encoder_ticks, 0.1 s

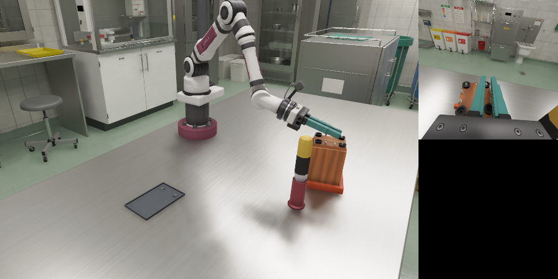R joints 19 42 112 131 60 -4, 582 -96 183, 95 11 -28, 13 -99 3, 11. Camera 745 -935 530, -53 73 -43, 81 59 0
2269,2531,3322,3539,2730,2005,11

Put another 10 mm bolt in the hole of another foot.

2307,2483,3349,3485,2673,2065,11
